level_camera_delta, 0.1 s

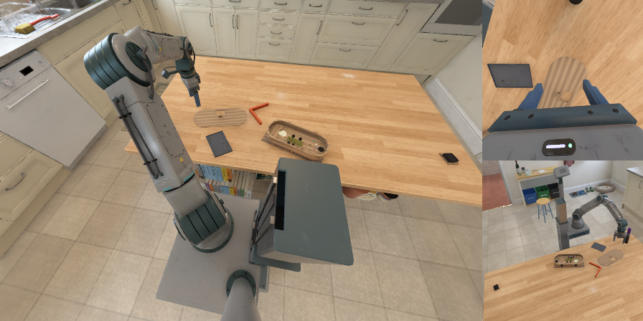R -229 513 679, 0 100 0, -50 0 86, 80. Base. Head -80 58. Camera 668, 0 85 53, 100 0 0

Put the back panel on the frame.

R547524513501525499500 B500500500 E501500
